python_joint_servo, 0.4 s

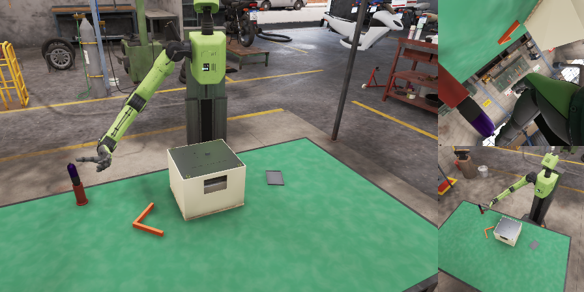R joints 8 41 54 39 -62, 582 -547 178, 78 -56 28, 60 80 -7, 96, tips 15 -12 123, 21 105 124, 4 106 125, -13 107 121. Torso joints 726. Base. Camera 1662 -171 846, -86 13 -49, 14 99 1
arm.servo_j([0.144, 0.715, 0.935, 0.688, -1.078])
arm.gripper.move(0.096)
arm.move_thumb(0.015, -0.012, 0.123)
arm.move_index(0.021, 0.105, 0.124)
arm.move_middle(0.004, 0.106, 0.125)
arm.move_ring(-0.013, 0.107, 0.121)
torso.move(0.726)
base.move(0.000, 0.000, 0.000)

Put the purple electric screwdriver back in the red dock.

finish()
